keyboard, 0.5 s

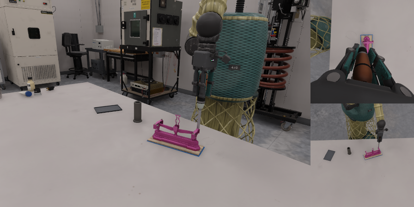R 182 194 738, 0 100 0, -73 0 -68, 28. Camera 429, 1 32 95, 100 -3 0

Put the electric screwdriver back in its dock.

> x28
